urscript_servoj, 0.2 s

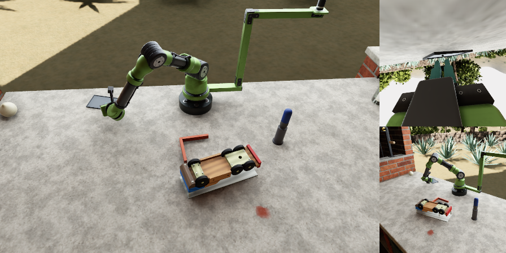R joints 42 49 -24 107 -72 62 -54, 22 -428 798, -80 -33 -50, 38 -92 0, 12. Camera 1060 -114 1685, -70 6 -71, 7 100 1
servoj([0.7266, 0.8562, -0.4186, 1.8741, -1.2602, 1.0838, -0.9362])
rq_move(223)

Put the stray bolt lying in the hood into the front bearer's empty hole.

servoj([0.7653, 0.8682, -0.4426, 1.8875, -1.2892, 1.0138, -0.9035])
